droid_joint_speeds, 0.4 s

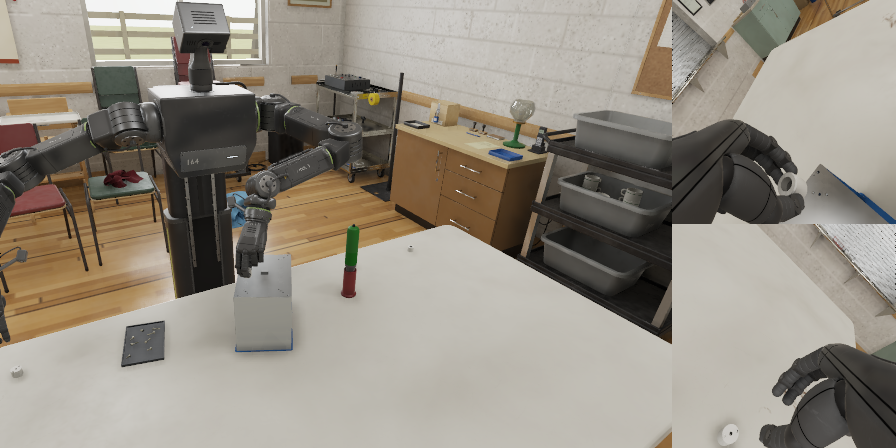R joints -47 57 37 96 79 -44 -20, 345 -561 122, 0 0 -100, 100 0 0, 26, tips 12 20 105, 20 59 105, 6 59 105, -8 34 56, -18 33 50. L joints 87 21 -101 102 55 -53 54, 500 -60 225, -1 0 -100, -76 65 1, 15, tips 12 -27 104, 20 -54 105, 5 -54 105, -8 -36 47, -18 -35 42. Torso joints 785. Base. Camera 1346 -381 791, -75 50 -44, 53 84 5

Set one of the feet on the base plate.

[0.00, 0.00, 0.00, 0.00, 0.00, 0.00, 0.00, 0.68, 0.000, 0.000, 0.000, 0.000, 0.000, 0.000, 0.000, 0.000, 0.000, 0.000, 0.000, 0.000, 0.000, 0.000, 0.000, -0.13, -0.16, 0.02, -0.04, -0.33, -0.44, 0.67, 1.00, 0.000, 0.000, 0.000, 0.000, 0.000, 0.000, 0.000, 0.000, 0.000, 0.000, 0.000, 0.000, 0.000, 0.000, 0.000, 0.000, 0.000, 0.000, 0.000]
